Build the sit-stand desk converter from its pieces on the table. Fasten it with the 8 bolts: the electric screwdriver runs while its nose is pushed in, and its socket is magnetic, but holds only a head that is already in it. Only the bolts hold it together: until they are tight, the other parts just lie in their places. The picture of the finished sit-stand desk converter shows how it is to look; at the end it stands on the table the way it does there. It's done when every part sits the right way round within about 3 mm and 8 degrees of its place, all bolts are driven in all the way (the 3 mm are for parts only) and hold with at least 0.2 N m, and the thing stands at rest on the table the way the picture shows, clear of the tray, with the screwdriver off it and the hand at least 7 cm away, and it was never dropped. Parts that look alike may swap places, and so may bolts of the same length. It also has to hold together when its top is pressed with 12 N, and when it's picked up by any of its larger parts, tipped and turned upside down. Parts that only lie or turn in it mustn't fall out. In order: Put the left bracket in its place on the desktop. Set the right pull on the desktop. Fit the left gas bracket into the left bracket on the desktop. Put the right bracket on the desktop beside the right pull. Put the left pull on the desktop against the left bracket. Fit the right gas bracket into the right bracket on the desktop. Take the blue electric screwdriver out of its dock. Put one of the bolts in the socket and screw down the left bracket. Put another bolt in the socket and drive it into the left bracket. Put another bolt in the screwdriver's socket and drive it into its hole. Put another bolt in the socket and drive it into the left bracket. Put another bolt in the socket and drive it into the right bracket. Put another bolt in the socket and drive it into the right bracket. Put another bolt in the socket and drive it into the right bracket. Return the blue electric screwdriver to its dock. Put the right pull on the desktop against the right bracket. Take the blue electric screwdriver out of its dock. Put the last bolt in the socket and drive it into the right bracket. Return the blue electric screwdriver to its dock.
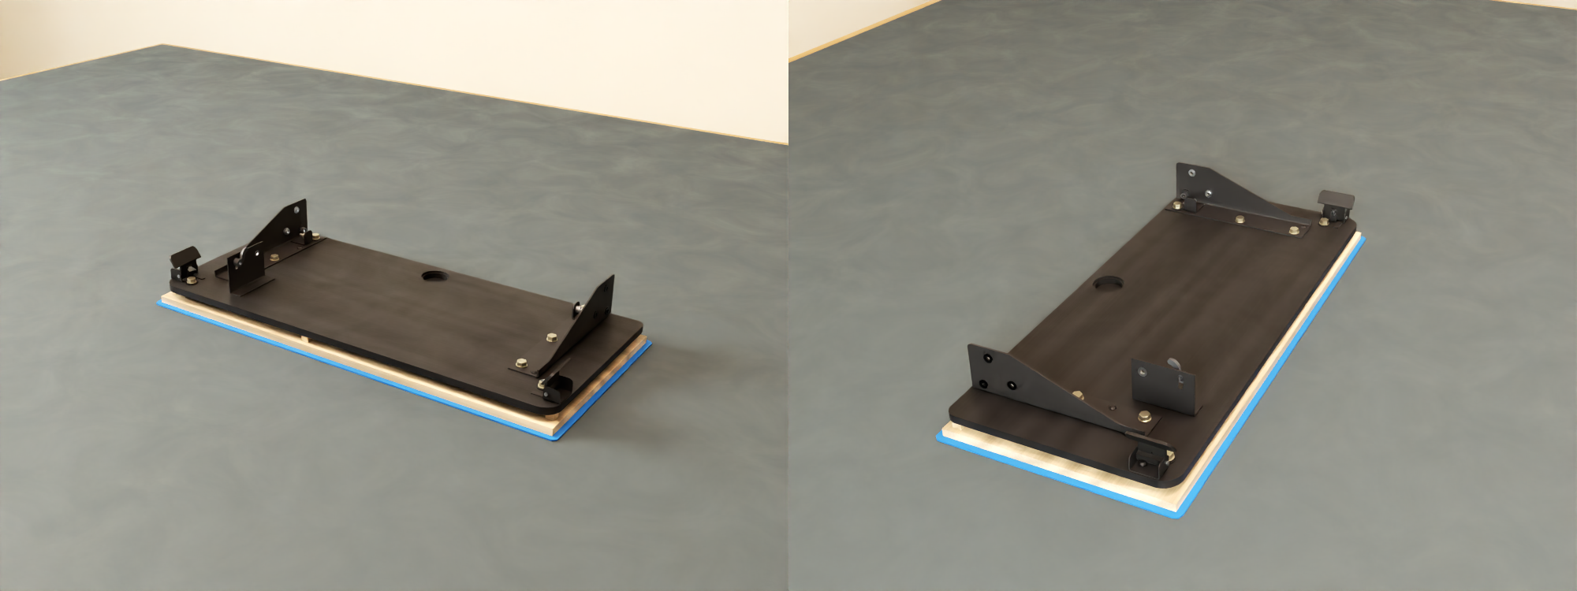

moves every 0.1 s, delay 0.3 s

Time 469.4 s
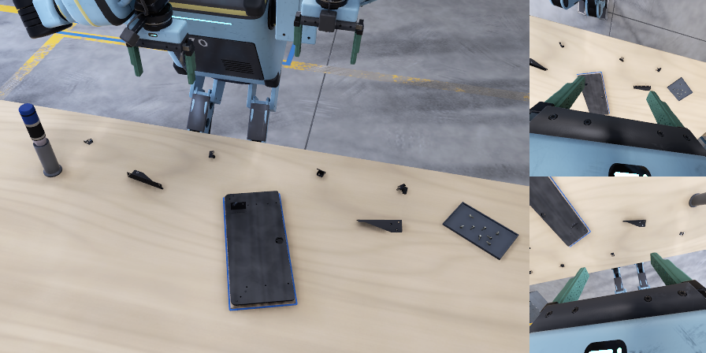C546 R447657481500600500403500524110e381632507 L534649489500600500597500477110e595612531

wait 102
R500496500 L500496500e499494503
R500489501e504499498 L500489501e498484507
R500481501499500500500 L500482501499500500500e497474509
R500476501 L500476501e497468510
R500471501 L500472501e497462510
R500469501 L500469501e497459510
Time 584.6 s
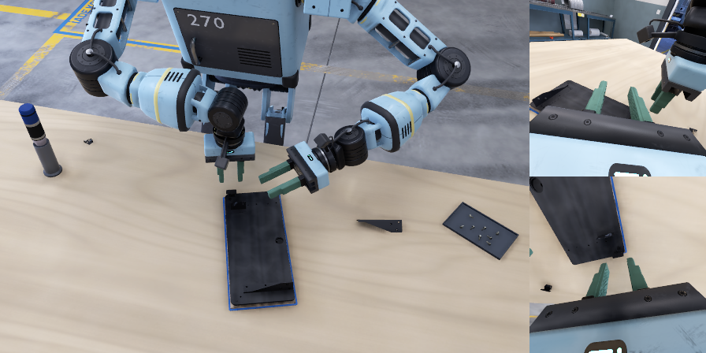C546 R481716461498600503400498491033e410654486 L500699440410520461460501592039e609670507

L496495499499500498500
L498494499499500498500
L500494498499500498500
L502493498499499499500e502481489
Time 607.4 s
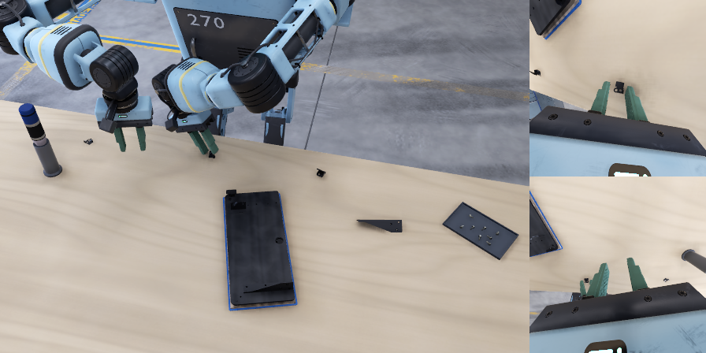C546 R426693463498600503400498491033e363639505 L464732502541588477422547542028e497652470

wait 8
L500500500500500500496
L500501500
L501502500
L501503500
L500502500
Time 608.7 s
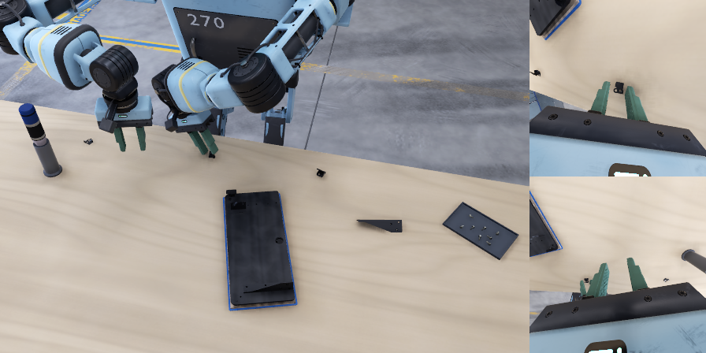C546 R426693463498600503400498491033e363639505 L464732502541588477422547542027e497652470

L500502500500500499500
hold
L500501500
L500502499
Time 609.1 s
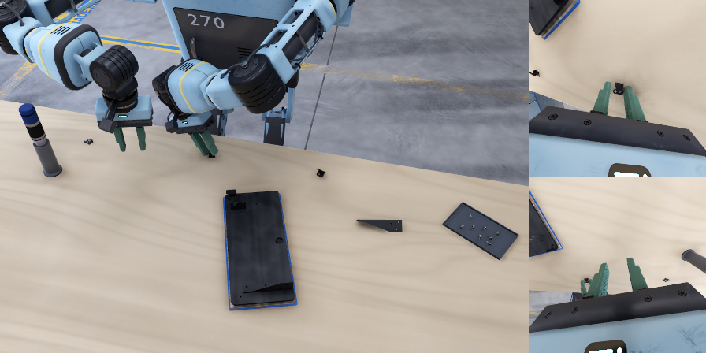C546 R426693463498600503400498491033e363639505 L464733501541588477422547542024e497652470

L500500500
hold
hold
hold
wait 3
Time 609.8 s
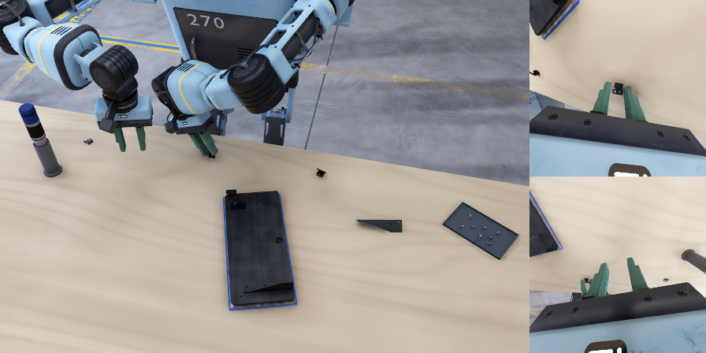C546 R426693463498600503400498491033e363639505 L464733501541588477423547542024e496653470

hold
L500501499
L500502499500500500497
L500503500
L500502500500500500497
hold
L500501500500500500497
hold
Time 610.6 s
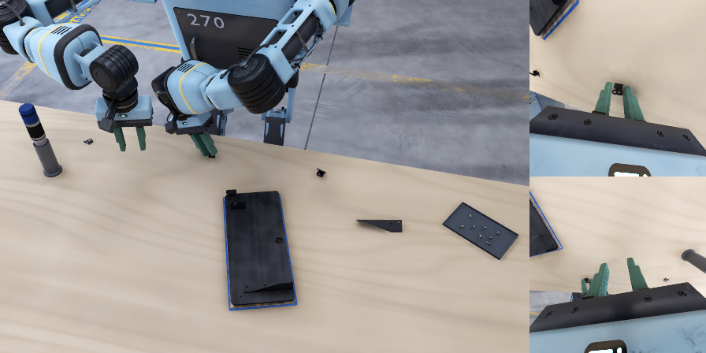C546 R426692463498600503400498491033e363639505 L464733501541588477423547542018e496653470

hold
L500501500500500500497
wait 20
R500500500500500500496
R501500501500502499500 L500499500
R502500501500505497500 L500496500
R503501502500510495500 L500491499500499501500
R505501504500515493500 L500487499499499501500
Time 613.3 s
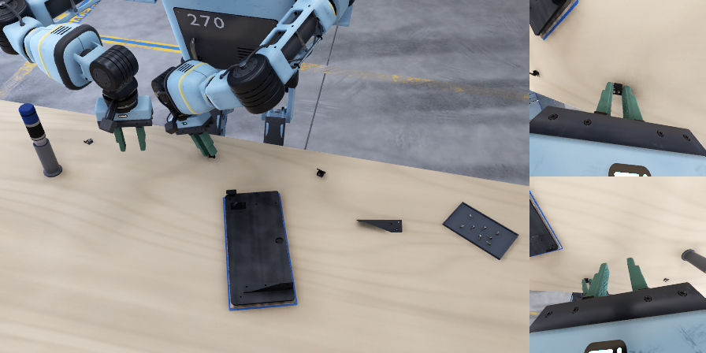C546 R426693463498600503400498491032e363639505 L464733502542588477423547542018e496653470

R507501505500520490500 L501484498497498504500
R508501506501524487500 L500481496495497508500
R509502506502527486500 L500481493493494513500
R510502506504528485500 L500483491490492517500
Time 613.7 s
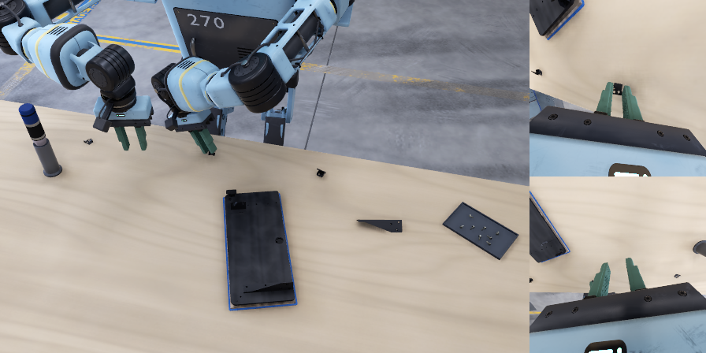C546 R428693464505600502400505506029e361641507 L464730501541588477422547542018e497651469

R510501506506527485500 L499486489488490522500
R510500506507526485500 L498488488488489526500
R510500506508526484500 L499490488489488528500
R509500506510526484500 L499492488491488529500
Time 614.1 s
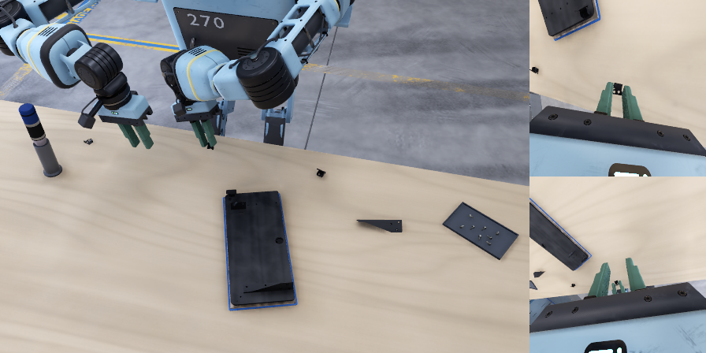C546 R432693467526596499414524544029e356646514 L464722498526592470411535530018e502645464

R509500506511525484500e490507519 L498494487493488530500
R509499506512524484500 L498495487495489531500
R509499507514523483500 L499493488497490531500
R509499507515522483500 L499490488498491532500
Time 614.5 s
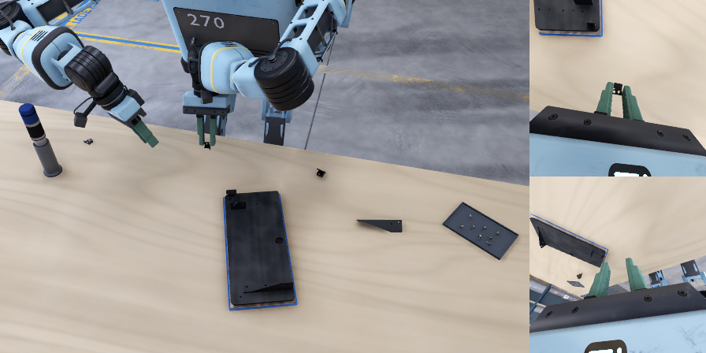C546 R436693469547588496446533577029e352651522 L464717493493590456401498510018e512642459

R509500506516521483500 L498489488500492532500
R508499506517520483500 L499488489502493533500e541514499
R508499506519518482500 L499487489503494533500
R508499507520517482500 L499486490505496533500e557523508
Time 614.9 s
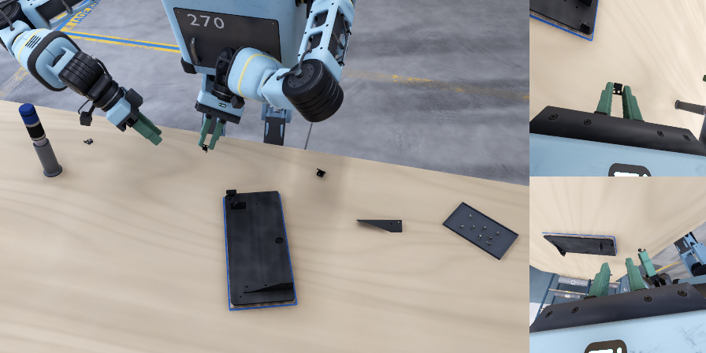C546 R440693472566575492485524596029e348655530 L463714488461576448413452495018e527647456

R508499506519516483500 L500485490507497533500e566528516
R509499506519514484500 L501484489507499533500e565527523
R511500505517511486500 L501485489508501532500
R512502502513508489500 L501485490509503532500
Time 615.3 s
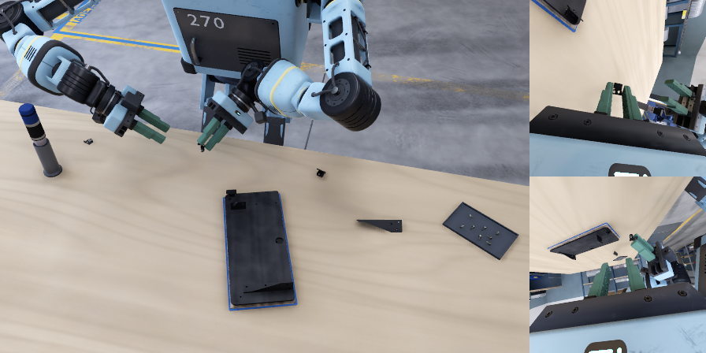C546 R444692475581557490516495599029e347659538 L463708483433553447447417484018e548655457

R515504500508505492500 L501485490510505531500e533507518
R517506500505503495500 L502486491511506529500
R516507499 L502488492510507525500e516504511
R514506499 L502490494508506520500
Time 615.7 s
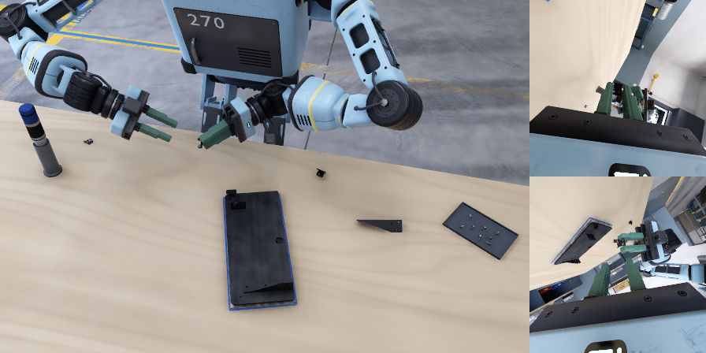C546 R449692477590542487529466589029e347663542 L463702478415521452492405471018e572664466

R510504499 L502492496506505515500
R506502499 L502496498504504509500
R503501499 L501498499502502505500
hold
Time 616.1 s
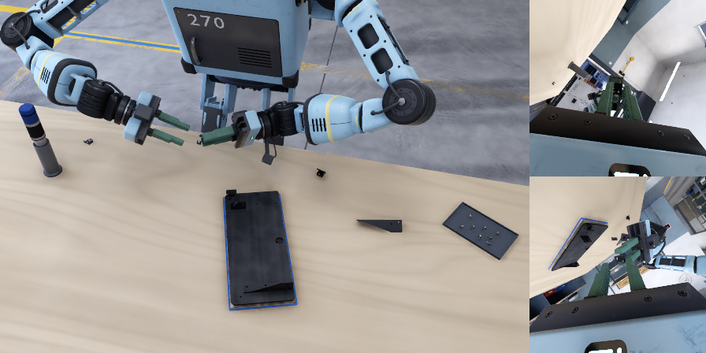C546 R456695476591538486530461587029e351667539 L464696475408494462524413457018e580666471

hold
hold
hold
hold
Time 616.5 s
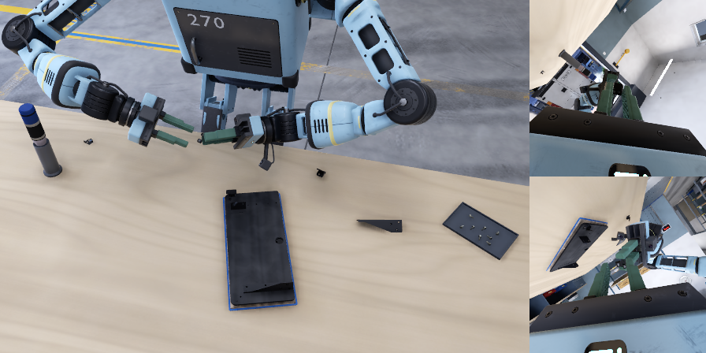C546 R457696476591538486530461587029e351668537 L465695474407487465530417452018e580666472

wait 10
R500500500500500500494
R501501500
R503501499
R505502499501500499494
R506503499
R506504500500499499500
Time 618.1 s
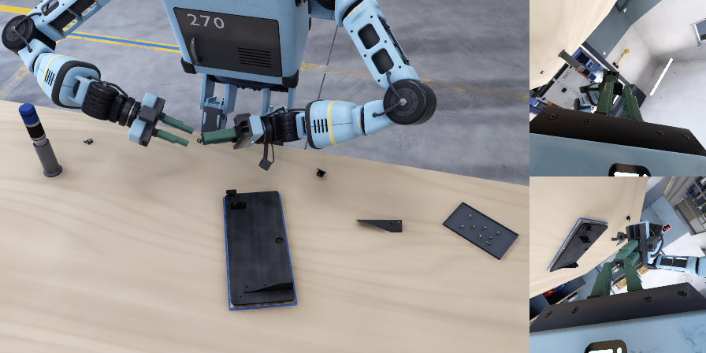C546 R458696476591538486530461587023e352668537 L465695474407487465530417452018e580666472

R505504500500499498500
R504503499
R503502499
R502501500500500500503
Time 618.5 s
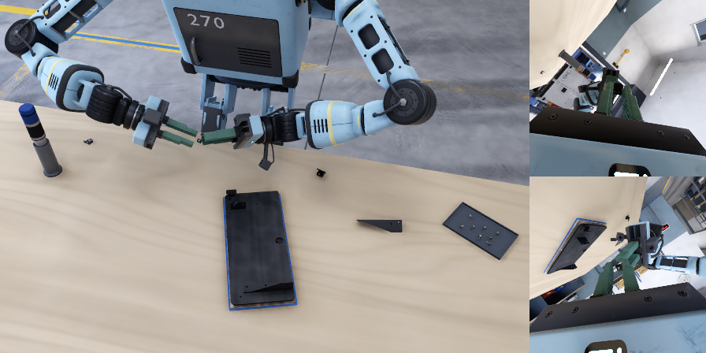C546 R460697476592537487528460587017e353670536 L465695474407487465530417452018e580666472

hold
R500500500500500500495
hold
hold
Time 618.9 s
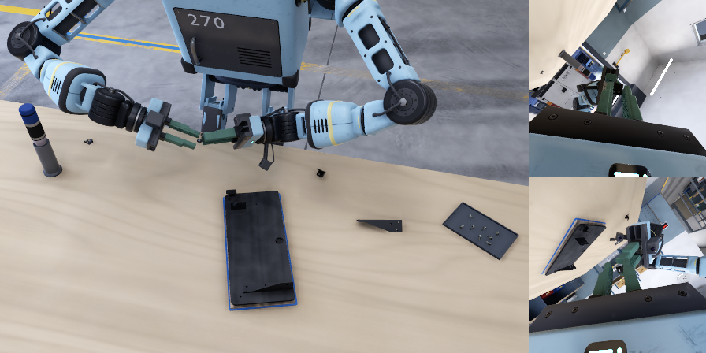C546 R461698476592536487528459587020e354671536 L465695474407487465530417452018e580666472

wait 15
R502500499
R503501499
R503501499
R503501500
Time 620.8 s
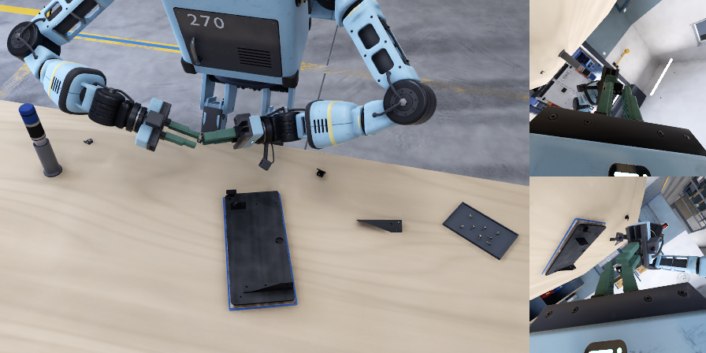C546 R461698475592536487528459587015e354671536 L465695474407487465530417452018e580666472

hold
R501500500
R500500500
hold
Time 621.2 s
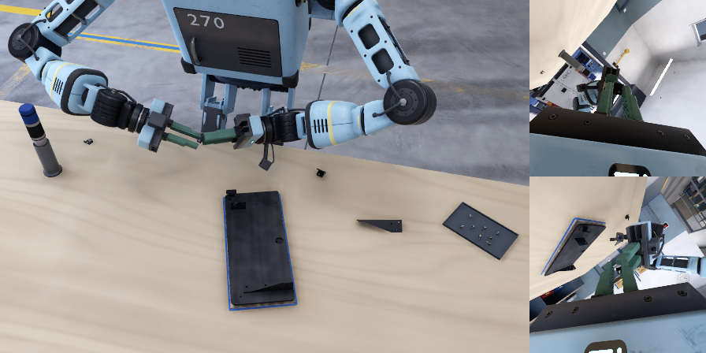C546 R463698475592536487528459587015e355672535 L465695474407487465530417452018e580666472

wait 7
R501500499500500500497
hold
hold
R500500500500500500497
hold
hold
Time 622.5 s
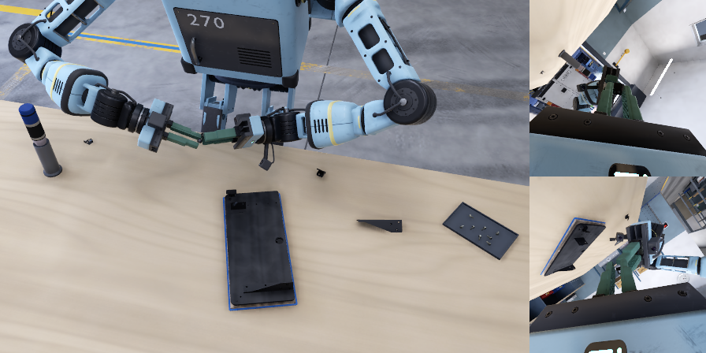C546 R463698475592536488528459587012e355672534 L465695474407487465530417452018e580666472

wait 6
L500500500500500500508
hold
hold
hold
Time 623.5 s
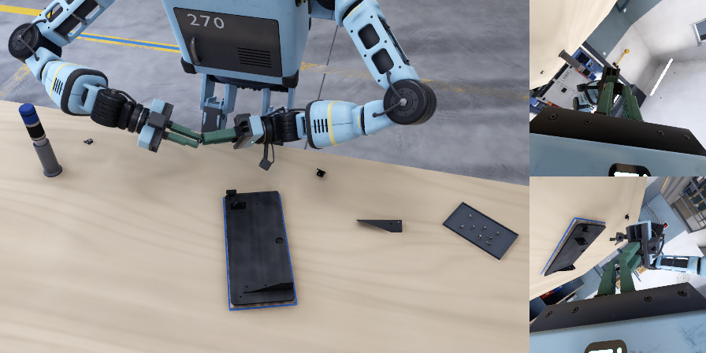C546 R463698475593536488528459587009e355672534 L465695474407487465530417452018e580666472

hold
L502500501
L505500502
L510500503
L515500505
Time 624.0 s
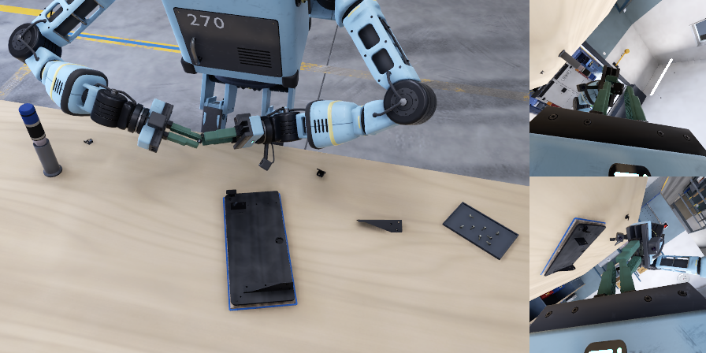C546 R463698475592536488528459587009e355672534 L465695474407487465530417452026e580666472

L521498508
L526495510
L526493510
L523493508
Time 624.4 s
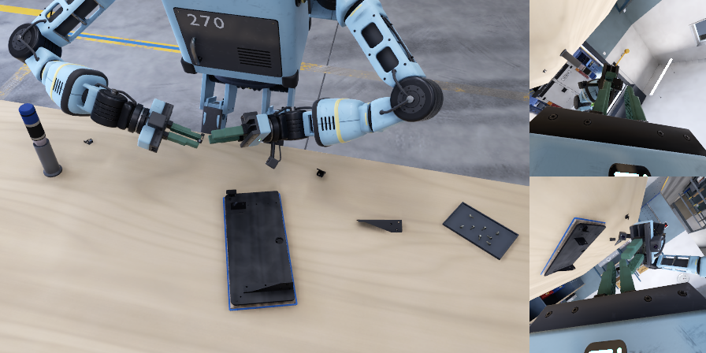C546 R463698475592536488528459587009e355672534 L470695476407487465530417452026e584665474

R500500500 L516494505e517494513
L509496504
L504498502
hold
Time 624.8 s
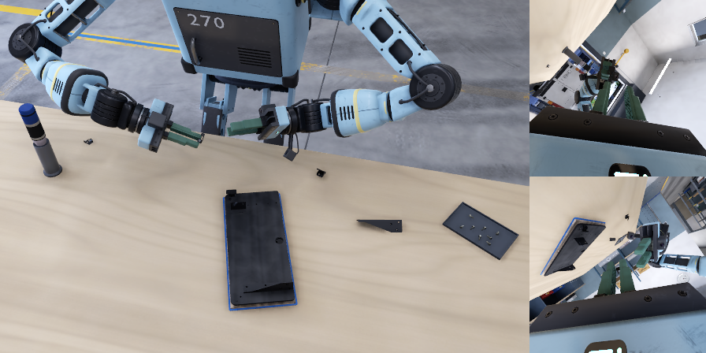C546 R463698475592536488528459587009e355672534 L482692480407487464530417452026e596660481

hold
hold
hold
hold
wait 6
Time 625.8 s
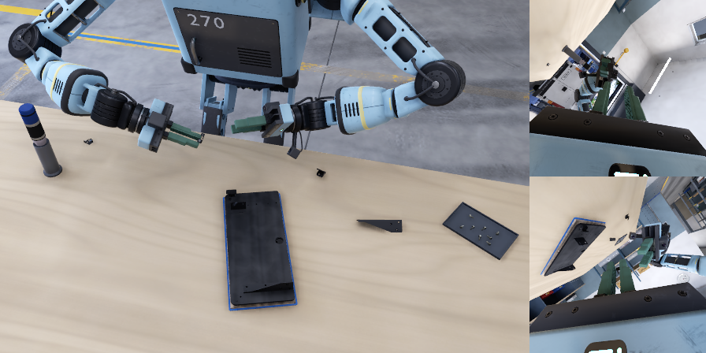C546 R463698475592536488528459587009e355672534 L483691481407487465530417452026e597660482

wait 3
B500501500
B500504500
B500509500
B500513500
B500517500
B500521500
B500524500
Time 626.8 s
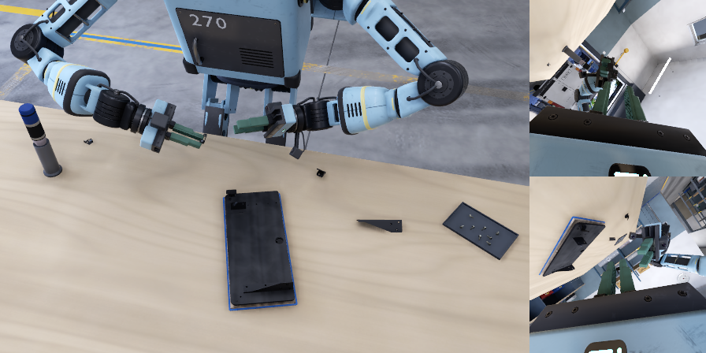C546 R466698474593536488528459587009e358672534 L486691480407487465530417452026e601660481

B500527500
B500529500
B500532501
B500534501
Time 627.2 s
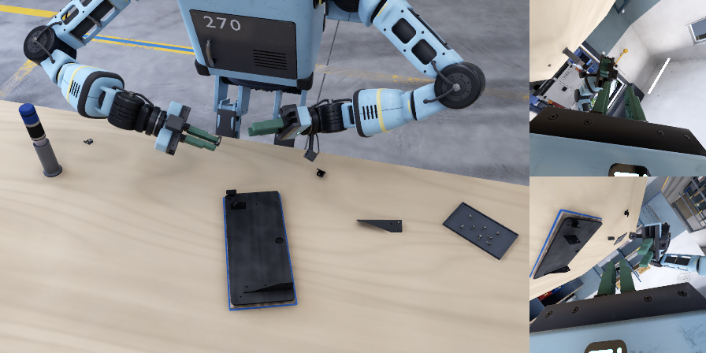C546 R475698472593536488528459587009e366672532 L494691478407487465530417452026e608660479

B500535500
B500536500
B500537500
B500538500
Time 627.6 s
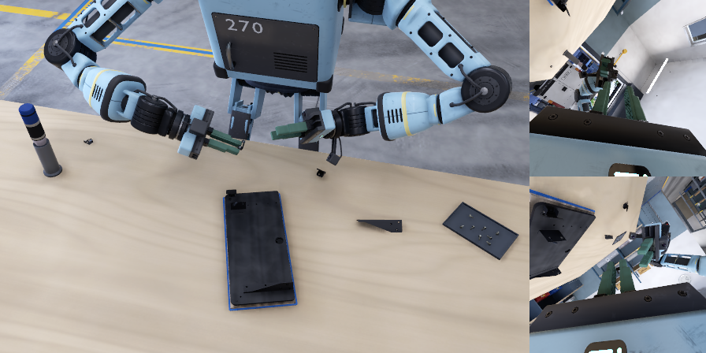C546 R489698469593536488527459587009e379672528 L509691475407487464530417452026e622660476

B500537500
B500536501
B500535501
B500534500
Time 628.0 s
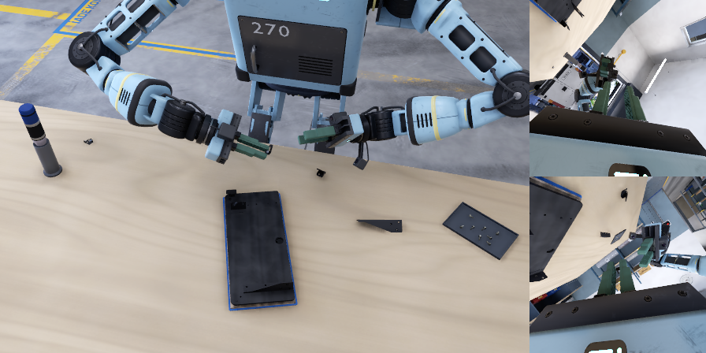C546 R505698465593536488527459587009e395672525 L525691471407487464530417452026e638660472

B500532500
B500530500
B500527500
B500523500
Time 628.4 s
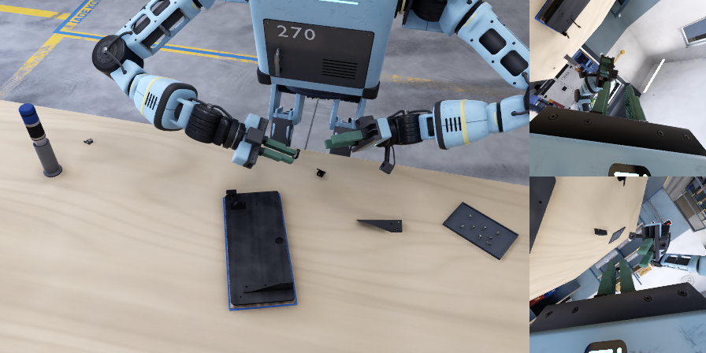C546 R520698461593536488527459587009e410672521 L540691467407487464530417452026e653660469

B500520500
B500516500
B500512500
B500508500
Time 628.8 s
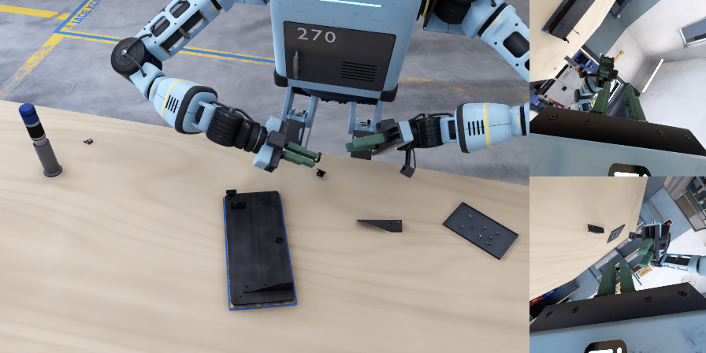C546 R531698459592536488527459587009e422672518 L551692465407487464530417452026e665660466

B500505500
hold
hold
hold
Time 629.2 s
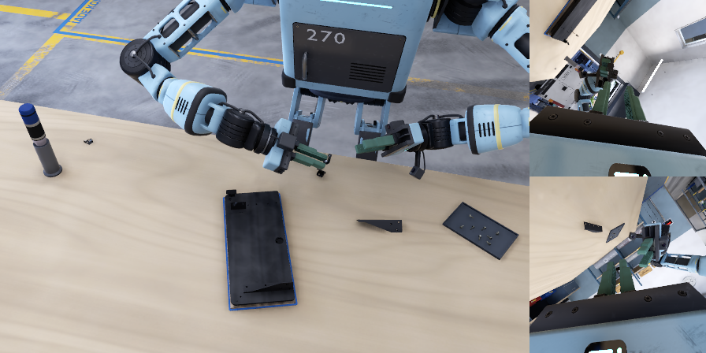C546 R536698457592536488527459587009e428672517 L556691463407487464530417452026e670660465

hold
hold
hold
hold
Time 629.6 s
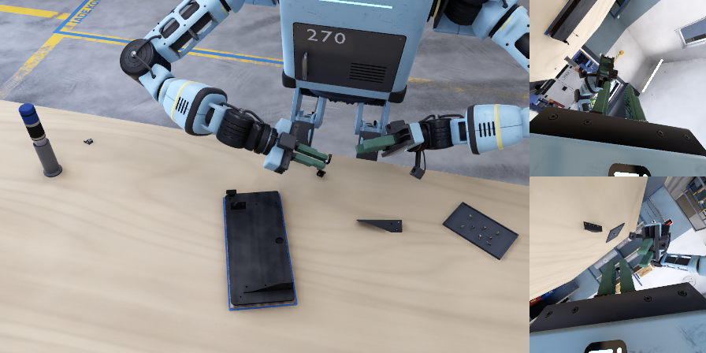C546 R536698457593536488527459587009e428672517 L556691463407487464530417452026e671660465

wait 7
R500499500500500500497
R500497500
R500495500
R500492499
R499489497501501502500
R497490492504502505500
